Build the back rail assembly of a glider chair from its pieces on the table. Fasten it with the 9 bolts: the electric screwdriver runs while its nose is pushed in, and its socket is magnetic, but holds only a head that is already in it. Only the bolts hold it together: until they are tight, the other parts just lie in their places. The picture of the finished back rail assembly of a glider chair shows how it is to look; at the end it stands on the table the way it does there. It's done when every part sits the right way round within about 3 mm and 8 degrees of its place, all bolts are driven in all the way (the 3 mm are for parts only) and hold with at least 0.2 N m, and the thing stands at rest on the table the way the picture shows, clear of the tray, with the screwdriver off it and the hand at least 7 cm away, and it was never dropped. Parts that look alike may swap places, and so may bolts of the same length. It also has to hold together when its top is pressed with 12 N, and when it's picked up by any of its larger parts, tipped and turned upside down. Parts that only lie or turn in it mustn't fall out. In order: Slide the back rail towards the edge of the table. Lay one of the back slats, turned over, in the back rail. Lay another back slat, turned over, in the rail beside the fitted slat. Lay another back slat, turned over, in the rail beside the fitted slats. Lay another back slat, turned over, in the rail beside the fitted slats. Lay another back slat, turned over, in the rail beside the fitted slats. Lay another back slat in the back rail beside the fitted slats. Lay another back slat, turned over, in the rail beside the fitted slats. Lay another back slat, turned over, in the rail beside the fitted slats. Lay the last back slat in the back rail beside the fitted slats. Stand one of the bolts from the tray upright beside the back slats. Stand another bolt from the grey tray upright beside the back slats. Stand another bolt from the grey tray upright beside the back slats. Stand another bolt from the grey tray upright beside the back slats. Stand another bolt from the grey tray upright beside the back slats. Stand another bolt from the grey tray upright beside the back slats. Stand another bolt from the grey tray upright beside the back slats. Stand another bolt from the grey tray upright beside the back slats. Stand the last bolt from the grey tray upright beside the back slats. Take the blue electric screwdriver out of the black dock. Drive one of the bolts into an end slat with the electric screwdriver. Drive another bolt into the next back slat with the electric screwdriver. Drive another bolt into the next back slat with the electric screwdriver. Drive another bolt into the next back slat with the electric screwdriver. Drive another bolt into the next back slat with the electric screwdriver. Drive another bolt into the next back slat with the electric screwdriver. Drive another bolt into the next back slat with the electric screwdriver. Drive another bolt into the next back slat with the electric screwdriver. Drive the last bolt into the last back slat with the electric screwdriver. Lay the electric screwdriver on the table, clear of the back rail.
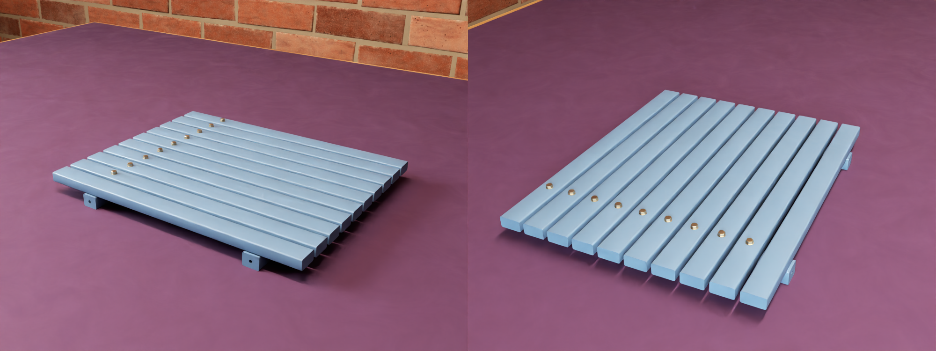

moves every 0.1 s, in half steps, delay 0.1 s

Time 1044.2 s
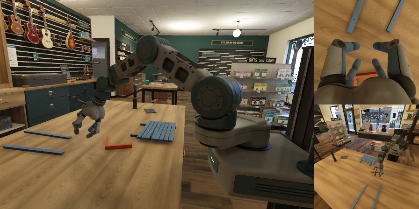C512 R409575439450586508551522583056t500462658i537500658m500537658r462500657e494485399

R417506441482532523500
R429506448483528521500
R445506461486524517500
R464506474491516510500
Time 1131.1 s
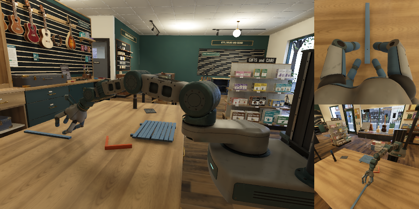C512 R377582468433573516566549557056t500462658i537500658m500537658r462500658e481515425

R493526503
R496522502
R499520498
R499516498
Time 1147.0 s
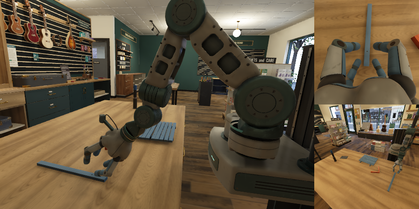C512 R450581384433572517566549557056t500463657i538500657m500537657r462500657e518466366

R500492500
R500484500502498499500
R498474501504496498500
R498472501508490494500
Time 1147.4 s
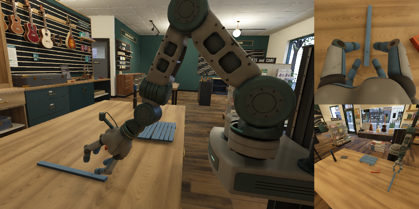C512 R450577384433572516566547559056t500463657i538500657m500537657r462500657e520464365

R495476502515480489500
R491484504523470483500
R489492505530462480500
R488498503531456477500
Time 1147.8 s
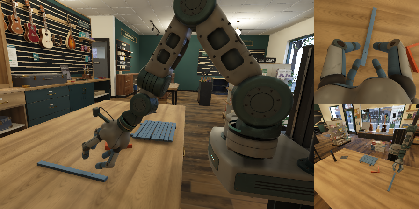C512 R449574384438577515556529578056t500463657i538500657m500537657r462500657e522461363

R488500503531452477500
R487500506531452477500
R486500504530450478500
R487500501527450477500
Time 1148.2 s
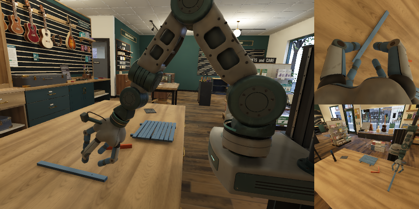C512 R447574385447584513526501596056t500463657i538500657m500537657r462500657e520460364

R488500503527450477500
R488500503526448480500
R488500503523446479500
R489500505522446479500
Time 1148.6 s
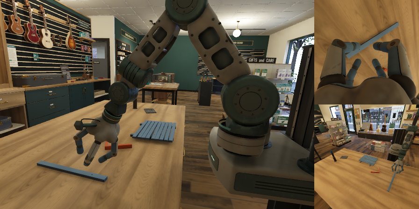C512 R444574386456589511486481597056t500463657i538500657m500537657r462500657e516460365

R489500505522446479500
R489502505520446480500
R486502504518444481500
R486502504515444480500
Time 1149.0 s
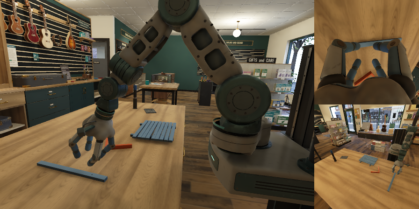C512 R442575386466594509446473580056t500463657i538500657m500537657r462500657e512461367

R486500504515444480500e478512505
R488500503513442481500
R490500502512442482500
R487500506510442483500
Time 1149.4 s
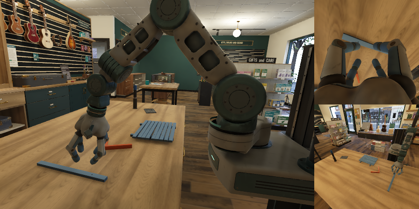C512 R440575387477597506415476546056t500463657i538500657m500537657r462500657e507464368

R485500506508440483500
R486500504508440483500
R488502503506442484500
R486502504504442485500
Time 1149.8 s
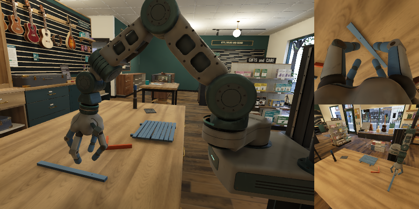C512 R437575388487599504401487504056t500463657i538500657m500537657r462500657e501466371

R487502506502440484500
R489502505500444485500
R491502504499452487500
R492500501500464491500
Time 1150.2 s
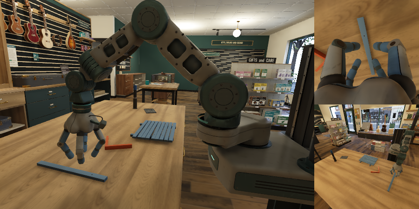C512 R435575389497600501407497464056t500463657i538500657m500537657r462500657e495469375

R496500502499476494500
R498500501499488498500
hold
R500500500500500500500
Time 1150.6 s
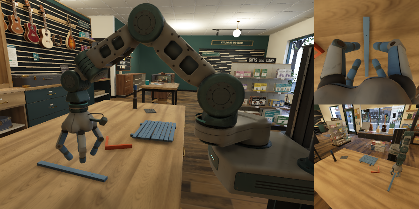C512 R434575389500600500412500453056t500463657i538500657m500537657r462500657e493470376

hold
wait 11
R498502501
R496508502e496510495
R491520504
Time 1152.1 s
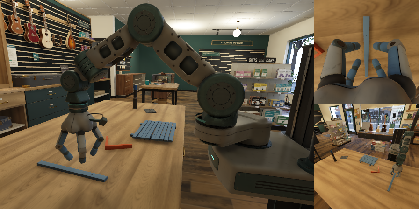C512 R434576389500600500412500453056t500463657i538500657m500537657r462500657e493471375

R486534502
R481544506
R481544506
R485540505
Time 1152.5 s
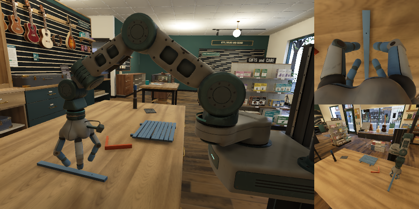C512 R430584390500600500412500453056t500463657i538500657m500537657r462500657e487477377

R490534502
R495526502
R498520501
R500516500
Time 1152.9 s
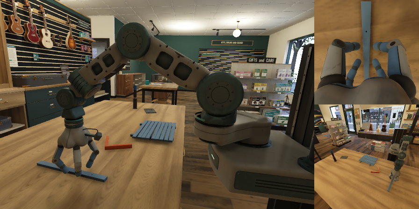C512 R429591391500600500412500453056t500463657i538500657m500537657r462500657e485482378

R500512500
R500508500
hold
hold
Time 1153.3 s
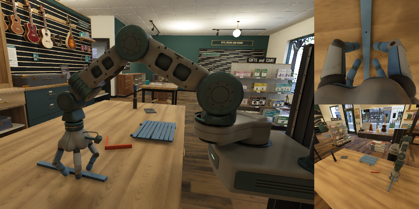C512 R429592391500600500412500453056t500463657i538500657m500537657r462500657e484483378

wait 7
Rt500505500i496500500m500495500r505500500
hold
Rt500505500i496500500m500495500
Rt500505500i496500500m500495500r504500500
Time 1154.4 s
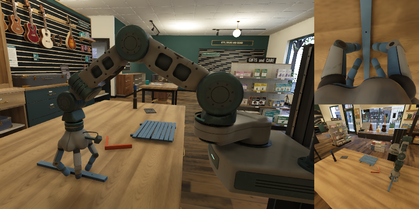C512 R429592390500600500412500453046t500468657i534500657m500533657r466500657e484483378

Rt500505500i496500500m500495500r504500500
Rt500505500i496500500m500495500r504500500
Rt500505500i496500500m500495500r504500500
Rt500505500i496500500m500495500r504500500
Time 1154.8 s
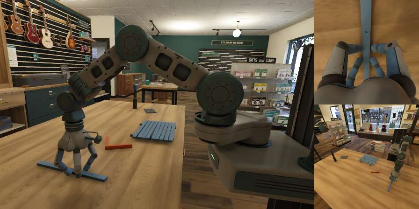C512 R429592391500600500412500453035t500474657i529500657m500527657r471500657e484483378

Rt500499500i496500500m500495500r504500500
Rt500499500i496500500m500495500r504500500
R500500500i496500501m500500499r504500501
Ri496500500m500501499r502500500
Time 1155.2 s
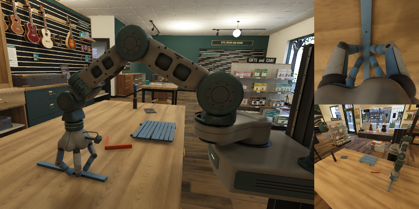C512 R429592390500600500412500453032t500474658i525500657m500524658r475500658e484482378

Ri495500500r499500500
Rt500503499i496500498m500494499r506500498
Rt500506498i493500496m500490497r510500496
Ri493500496
Rm500494498r507500497
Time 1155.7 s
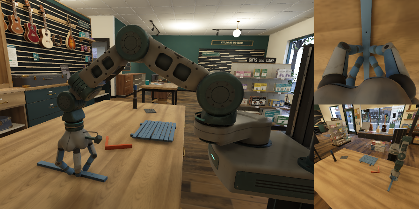C512 R429592391499600500412500453024t500477657i521500656m500520656r478500657e484482378

Rt500503499i495500499m500494498r507500498
Rt500503499i493500498m500493497r508500497
Rt500504498i492500497m500491496r509500496
Ri491500496m500490495r510500495
Rt500505498i490500496m500489495r512500495
Rt500506497i489500494m500488494r513500494
Rt500507497i488500494m500487493r514500493
Ri486500493m500485492r515500492
Rt500508496i485500493m500484492r516500492
Rt500509496i484500492m500483492r518500491
Rt500510495i483500491m500482490r519500490
R500500500
R501496502
R501488502
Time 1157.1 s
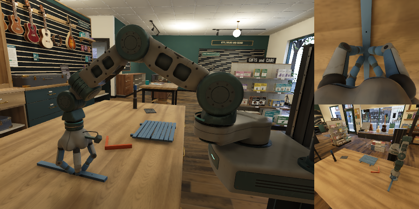C512 R429592391500600500412500453022t500479656i520500656m500520656r479500657e484482378

R501476502
R504464509500504500500
R509452525499510498500
R516450545499518498500
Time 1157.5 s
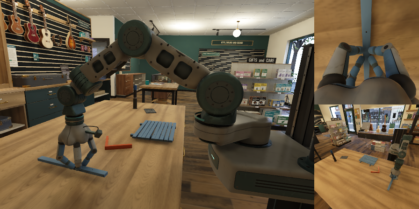C512 R430585393500600500410500456022t500479656i520500656m500520656r479500657e487478379

R520456565500524496500
R524468579500530496500
R526480587500534496500
R528490593500536496500e509504549
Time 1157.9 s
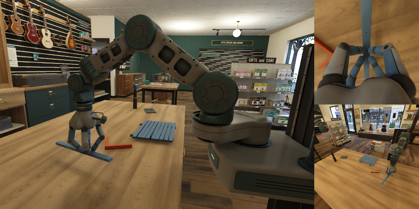C512 R435577409503600500403503476022t500479656i520500656m500520656r479500657e490474387

R528494593500536496500
R529496594500536496500
R527498595502536495500
R527498595502538495500
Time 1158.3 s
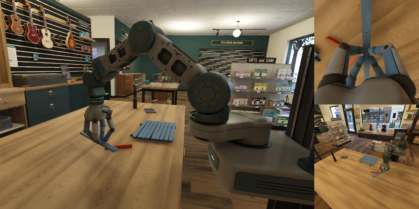C512 R441577429506600499400506503022t500479656i520500656m500520656r479500657e491476399

R528498593502538495500
R529498594502536495500
R531502594502536495500
R530502592504536494500e502526554
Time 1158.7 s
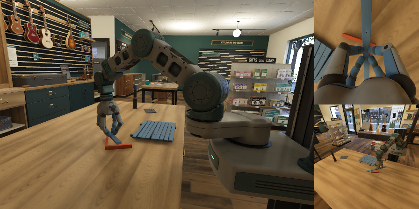C512 R447577449510599498405510531022t500479656i520500656m500520656r479500657e492479411

R527500591504536494500
R525500592505536496500
R526500593505536496500
R528500593504536494500
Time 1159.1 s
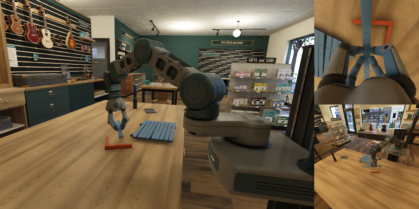C512 R453577469513599497418512555022t500479656i520500656m500520656r479500657e492485424

R528500593504536494500
R526506589505534496500
R525514581506530495500
R521520567505526496500
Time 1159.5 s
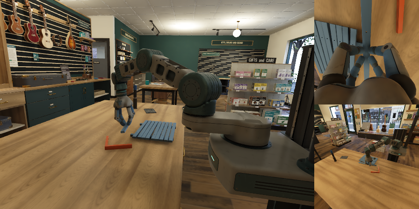C512 R459578487517599496435514574022t500479656i520500656m500520656r479500657e493493438

R515524554504520498500
R512524541504514498500
R509518525504508498500
R503510512502504499500
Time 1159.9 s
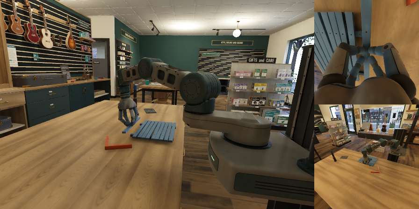C512 R462583497518598496444514582022t500479656i520500656m500520656r479500657e493500446

R502502504
hold
hold
hold
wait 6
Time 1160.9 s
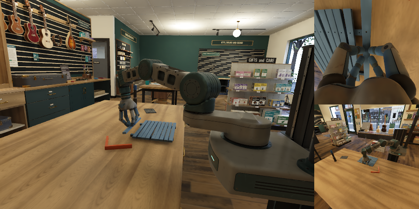C512 R463583497518598496444513582022t500479656i520500656m500520656r479500657e493500446

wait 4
R503500501
R508502503
R517504503500502500500
R523506503
R523508503
